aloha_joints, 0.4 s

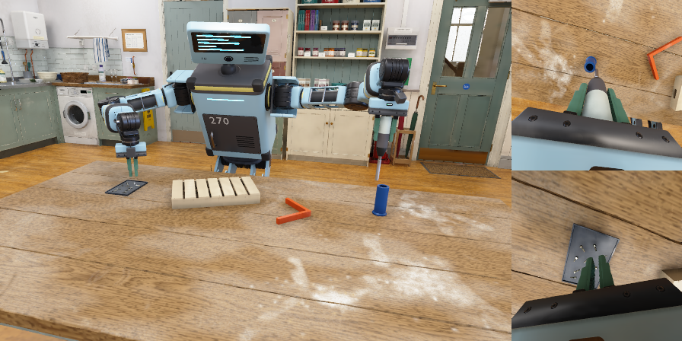R joints 100 56 -77 109 78 -90 20, 484 -285 55, 0 0 -100, -53 85 0, 9. L joints 130 71 -77 61 82 -112 -10, 485 637 266, 0 -2 -100, 1 -100 2, 35. Torso joints 365. Base. Camera 1623 489 491, -93 -22 -31, -24 97 2
[2.271, 1.235, -1.341, 1.066, 1.439, -1.946, -0.168, 0.32, 1.748, 0.970, -1.351, 1.907, 1.363, -1.569, 0.352, 0.09, 0.365, 0.000, 0.000, 0.000]

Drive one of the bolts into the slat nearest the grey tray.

[2.212, 1.262, -1.292, 1.374, 1.616, -1.947, 0.156, 0.23, 1.760, 0.971, -1.362, 1.908, 1.368, -1.564, 0.356, 0.09, 0.364, 0.000, 0.000, 0.000]
